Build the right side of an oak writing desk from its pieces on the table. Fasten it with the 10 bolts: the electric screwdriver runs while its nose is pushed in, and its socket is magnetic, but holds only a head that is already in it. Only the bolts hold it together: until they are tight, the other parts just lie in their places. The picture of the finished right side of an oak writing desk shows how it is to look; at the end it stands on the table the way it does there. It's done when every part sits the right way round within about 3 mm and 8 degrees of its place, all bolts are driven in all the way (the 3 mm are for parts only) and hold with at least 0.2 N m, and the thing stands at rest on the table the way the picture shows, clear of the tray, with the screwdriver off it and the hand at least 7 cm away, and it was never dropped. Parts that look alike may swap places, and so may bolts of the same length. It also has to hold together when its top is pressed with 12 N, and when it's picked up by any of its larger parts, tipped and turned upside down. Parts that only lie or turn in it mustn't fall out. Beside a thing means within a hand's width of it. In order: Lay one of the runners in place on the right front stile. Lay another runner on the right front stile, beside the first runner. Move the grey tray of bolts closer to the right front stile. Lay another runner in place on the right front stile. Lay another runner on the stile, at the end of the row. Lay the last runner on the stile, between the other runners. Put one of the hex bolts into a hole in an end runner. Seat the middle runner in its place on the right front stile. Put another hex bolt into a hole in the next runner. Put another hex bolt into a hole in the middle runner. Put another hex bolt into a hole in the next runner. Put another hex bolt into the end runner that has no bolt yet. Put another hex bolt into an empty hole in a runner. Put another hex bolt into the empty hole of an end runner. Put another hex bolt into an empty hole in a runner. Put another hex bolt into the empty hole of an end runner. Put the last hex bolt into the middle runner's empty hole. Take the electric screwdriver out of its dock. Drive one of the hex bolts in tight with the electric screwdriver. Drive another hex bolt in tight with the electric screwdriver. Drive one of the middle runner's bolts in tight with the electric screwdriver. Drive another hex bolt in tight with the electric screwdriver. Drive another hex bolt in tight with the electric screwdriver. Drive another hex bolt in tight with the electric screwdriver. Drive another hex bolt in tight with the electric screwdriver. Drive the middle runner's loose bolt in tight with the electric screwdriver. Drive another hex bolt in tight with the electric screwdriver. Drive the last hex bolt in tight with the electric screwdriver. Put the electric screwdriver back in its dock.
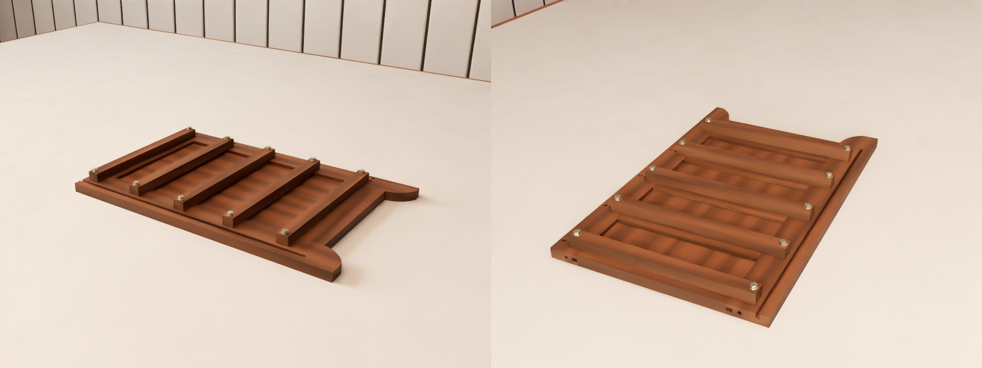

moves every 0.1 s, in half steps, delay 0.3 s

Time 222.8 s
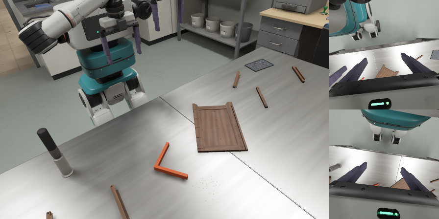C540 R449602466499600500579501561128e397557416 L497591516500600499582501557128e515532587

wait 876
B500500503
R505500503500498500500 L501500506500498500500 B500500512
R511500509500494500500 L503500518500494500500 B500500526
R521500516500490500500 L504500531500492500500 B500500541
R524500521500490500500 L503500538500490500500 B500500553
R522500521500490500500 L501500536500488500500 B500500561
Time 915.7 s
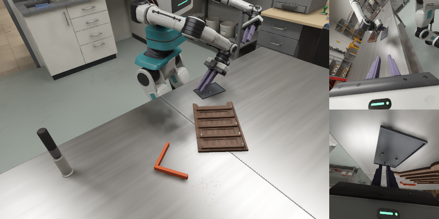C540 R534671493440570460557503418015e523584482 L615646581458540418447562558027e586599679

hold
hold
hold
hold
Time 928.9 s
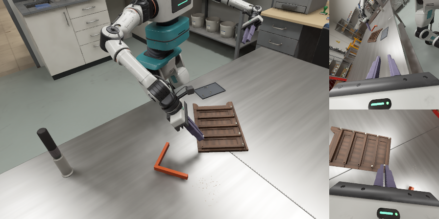C540 R522662396557582495498495400006e443580456 L615646581458540418447562558027e586598679

R501512502
R500506500
hold
hold
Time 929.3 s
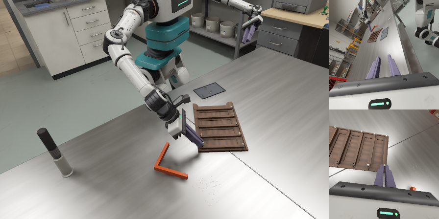C540 R522667395560580494497495400006e444583455 L615646581458540418447562558027e586598679

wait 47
R498504501
R498508501
R498506501
hold
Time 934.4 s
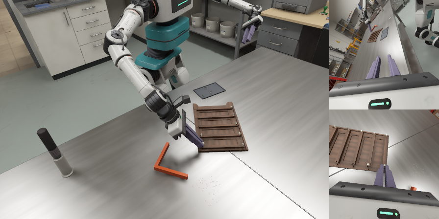C540 R522667395560580494497495400006e445583455 L615646581458540418447562558027e586598679

hold
R502502499
R502504499
R501504502
R500502503
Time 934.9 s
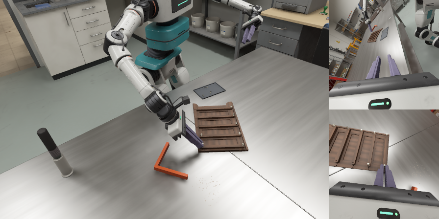C540 R521668395560580494497495400006e445583455 L615646581458540418447562558027e586598679

R497502502
R497504500
R499504498
R500504497
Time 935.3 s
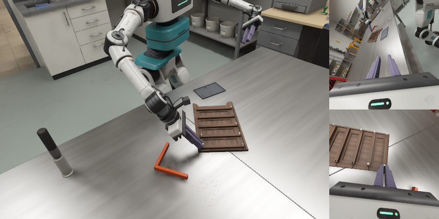C540 R521669395560580494497495400006e445583455 L615646581458540418447562558027e586598679

R502502499
R503504500
R501506502
hold
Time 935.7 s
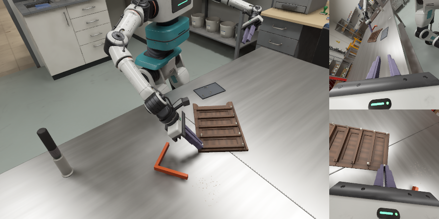C540 R521669395560580494497495400006e445584455 L615646581458540418447562558027e586598679

hold
hold
hold
Re489526506
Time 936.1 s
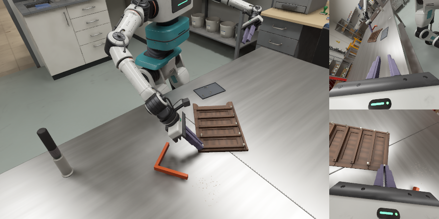C540 R522670395560580494497495400006e446584455 L615646581458540418447562558027e586598679

hold
hold
hold
hold
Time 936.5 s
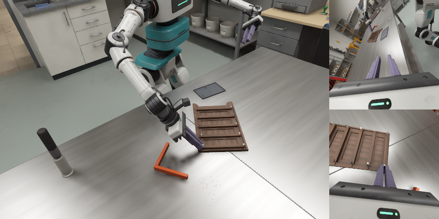C540 R522670395559580494497495400006e444587456 L615646581458540418447562558027e586599679

hold
hold
hold
hold
